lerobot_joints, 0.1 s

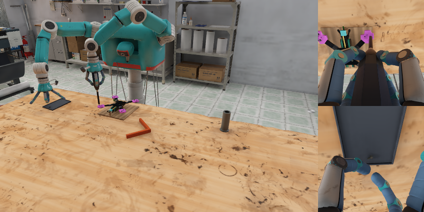R joints 90 53 -123 79 -64 39 169, 536 -330 39, 10 8 -99, 76 64 13, 7, tips 0 -10 111, 96 0 108, 0 10 111, -94 0 110. L joints 124 15 -127 77 -34 53 5, 473 8 190, -1 0 -100, 67 -74 0, 27, tips 0 20 122, 20 0 122, 0 -20 122, -20 0 122. Torso joints 439. Base. Camera 1450 790 635, -83 -34 -44, -38 93 0
{"right_j1.pos": 90.1, "right_j2.pos": 52.9, "right_j3.pos": -122.9, "right_j4.pos": 78.8, "right_j5.pos": -64.2, "right_j6.pos": 39.2, "right_j7.pos": 169.4, "right_grip.pos": 5, "right_thumb_x.pos": 0.0, "right_thumb_y.pos": -10.2, "right_thumb_z.pos": 111.4, "right_index_x.pos": 96.0, "right_index_y.pos": 0.0, "right_index_z.pos": 108.5, "right_middle_x.pos": 0.0, "right_middle_y.pos": 10.0, "right_middle_z.pos": 110.9, "right_ring_x.pos": -94.1, "right_ring_y.pos": 0.0, "right_ring_z.pos": 110.5, "left_j1.pos": 124.1, "left_j2.pos": 15.1, "left_j3.pos": -127.4, "left_j4.pos": 77.2, "left_j5.pos": -34.0, "left_j6.pos": 52.7, "left_j7.pos": 5.3, "left_grip.pos": 21, "left_thumb_x.pos": 0.0, "left_thumb_y.pos": 20.1, "left_thumb_z.pos": 121.6, "left_index_x.pos": 20.4, "left_index_y.pos": 0.0, "left_index_z.pos": 121.5, "left_middle_x.pos": 0.0, "left_middle_y.pos": -20.1, "left_middle_z.pos": 121.9, "left_ring_x.pos": -19.7, "left_ring_y.pos": 0.0, "left_ring_z.pos": 121.8, "t1.pos": 438.7, "forward.pos": 0.0, "left.pos": 0.0, "turn_left.pos": 0.0}

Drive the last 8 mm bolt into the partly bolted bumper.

{"right_j1.pos": 89.6, "right_j2.pos": 52.1, "right_j3.pos": -123.5, "right_j4.pos": 77.7, "right_j5.pos": -63.9, "right_j6.pos": 38.4, "right_j7.pos": 172.5, "right_grip.pos": 6, "right_thumb_x.pos": 0.0, "right_thumb_y.pos": -10.4, "right_thumb_z.pos": 111.5, "right_index_x.pos": 96.6, "right_index_y.pos": 0.0, "right_index_z.pos": 109.0, "right_middle_x.pos": 0.0, "right_middle_y.pos": 10.2, "right_middle_z.pos": 111.0, "right_ring_x.pos": -96.9, "right_ring_y.pos": 0.0, "right_ring_z.pos": 107.6, "left_j1.pos": 124.2, "left_j2.pos": 15.2, "left_j3.pos": -127.4, "left_j4.pos": 77.3, "left_j5.pos": -34.0, "left_j6.pos": 52.8, "left_j7.pos": 5.3, "left_grip.pos": 9, "left_thumb_x.pos": 0.0, "left_thumb_y.pos": -4.0, "left_thumb_z.pos": 107.5, "left_index_x.pos": -14.5, "left_index_y.pos": -3.0, "left_index_z.pos": 96.6, "left_middle_x.pos": 1.0, "left_middle_y.pos": 15.9, "left_middle_z.pos": 94.9, "left_ring_x.pos": 15.2, "left_ring_y.pos": -3.0, "left_ring_z.pos": 95.8, "t1.pos": 438.8, "forward.pos": 0.0, "left.pos": 0.0, "turn_left.pos": 0.0}
